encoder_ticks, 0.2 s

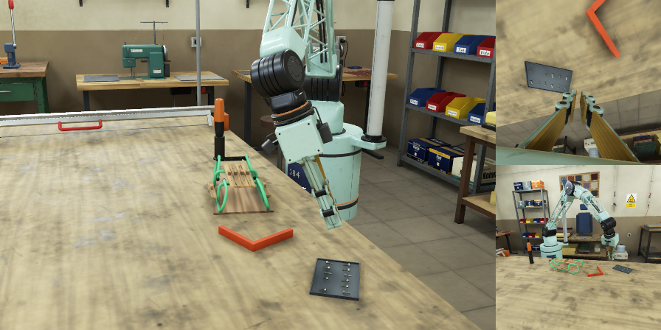R joints -34 45 89 28 54 66, 655 575 100, -27 27 -92, -76 -65 4, 11. Torso joints 9. Base. Camera 1497 1235 547, -64 -71 -30, -75 66 1
1661,2559,3060,2364,2658,2799,11,9,0,0,2048

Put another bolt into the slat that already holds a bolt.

1612,2582,3025,2287,2610,2909,11,9,0,0,2048
